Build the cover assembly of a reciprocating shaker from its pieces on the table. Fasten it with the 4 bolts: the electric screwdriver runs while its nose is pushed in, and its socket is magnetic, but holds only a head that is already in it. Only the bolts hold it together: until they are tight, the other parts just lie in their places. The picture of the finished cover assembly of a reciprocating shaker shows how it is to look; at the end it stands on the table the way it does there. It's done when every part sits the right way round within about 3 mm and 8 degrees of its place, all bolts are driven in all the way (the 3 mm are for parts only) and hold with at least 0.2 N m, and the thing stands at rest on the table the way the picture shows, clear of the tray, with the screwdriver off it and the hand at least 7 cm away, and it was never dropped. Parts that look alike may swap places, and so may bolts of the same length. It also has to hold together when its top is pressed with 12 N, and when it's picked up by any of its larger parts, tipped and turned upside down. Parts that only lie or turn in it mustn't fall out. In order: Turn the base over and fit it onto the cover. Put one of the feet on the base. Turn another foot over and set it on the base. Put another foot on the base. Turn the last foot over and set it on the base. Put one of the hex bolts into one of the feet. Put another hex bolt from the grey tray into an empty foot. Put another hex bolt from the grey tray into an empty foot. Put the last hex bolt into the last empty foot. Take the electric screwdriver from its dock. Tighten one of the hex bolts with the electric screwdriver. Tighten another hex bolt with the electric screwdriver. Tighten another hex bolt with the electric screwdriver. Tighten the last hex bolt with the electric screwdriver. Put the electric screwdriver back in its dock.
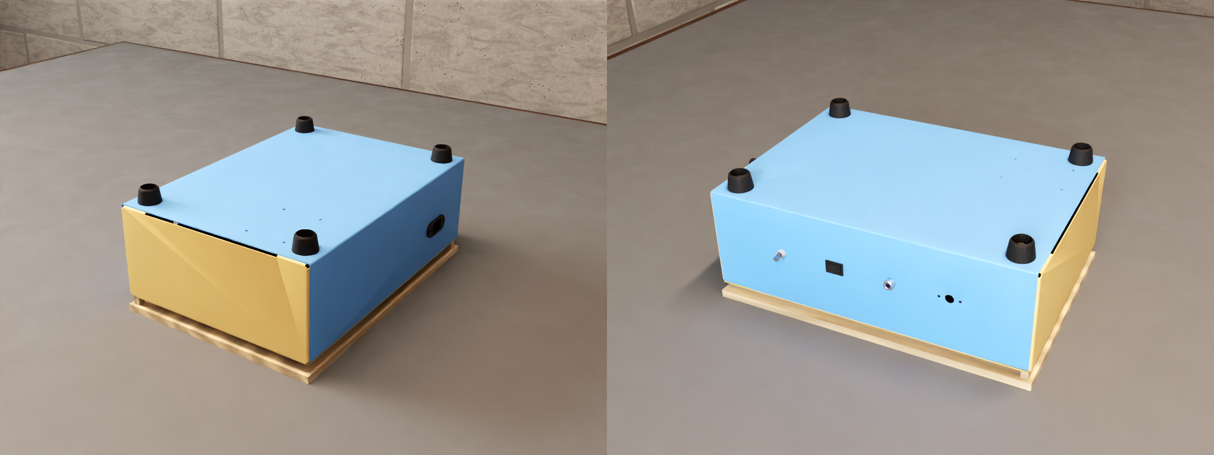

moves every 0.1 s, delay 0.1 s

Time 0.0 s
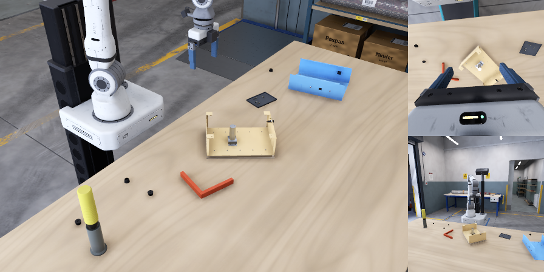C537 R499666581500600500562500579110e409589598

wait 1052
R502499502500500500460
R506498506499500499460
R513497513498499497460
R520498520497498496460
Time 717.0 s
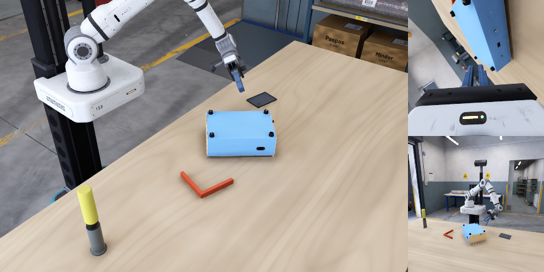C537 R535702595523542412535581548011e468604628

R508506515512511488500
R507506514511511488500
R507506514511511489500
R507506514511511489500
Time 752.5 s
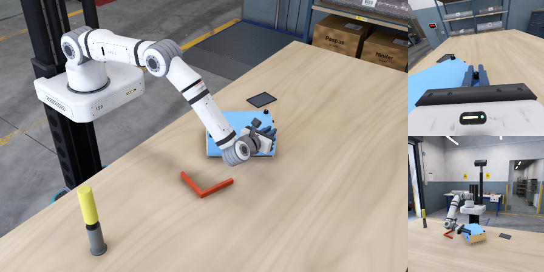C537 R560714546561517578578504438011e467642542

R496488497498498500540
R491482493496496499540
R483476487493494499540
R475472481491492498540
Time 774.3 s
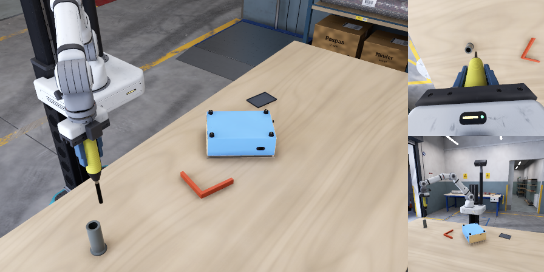C537 R431665450500600500562500578038e405584535

R532485540
R531487541
R530488544
R531490545
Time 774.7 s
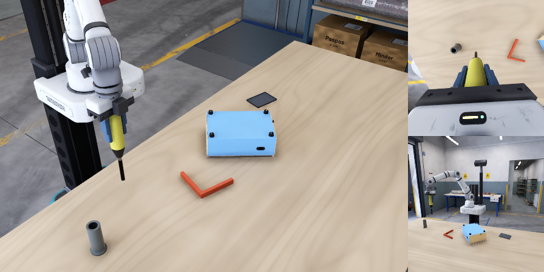C537 R444659467499600500562501578038e409575547

R533492544
R534494542
R534494541
R532494540
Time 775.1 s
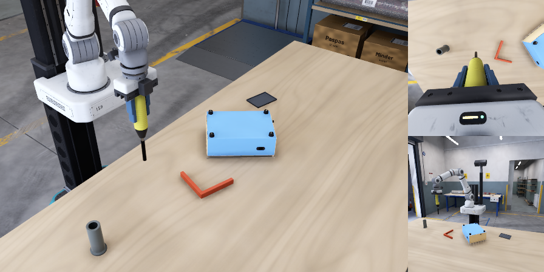C537 R458657485499600500562501578038e411569559

R530495539
R530496540
R531497542
R533497542
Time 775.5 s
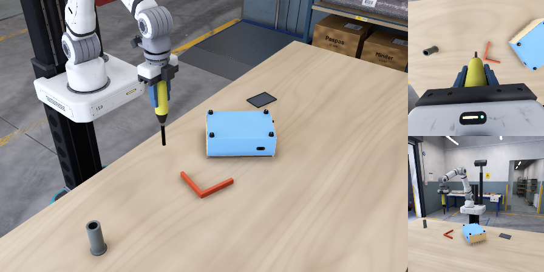C537 R470656501499600500562501578038e414567567

R534497541
R534499540
R532500542
R532501542
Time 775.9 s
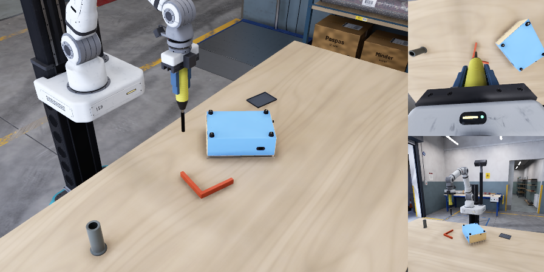C537 R484655518499600499562501578038e417565574

R533502542
R533505540
R531509538
R525513533
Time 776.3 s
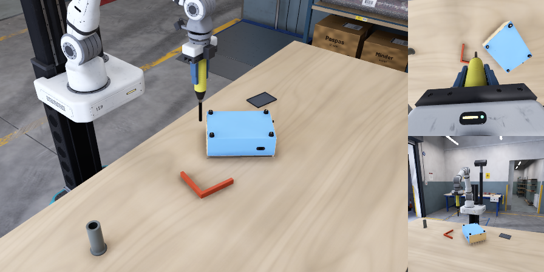C537 R496657533499600499562501578038e422566579

R519517526
R513516517
R508514510
R503508504
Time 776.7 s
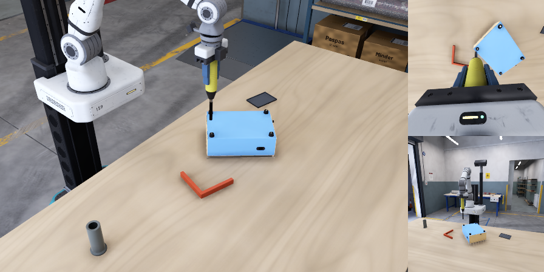C537 R505664544499600500562501578038e428568581

R501503501
R500500500
R499500501
R499500501
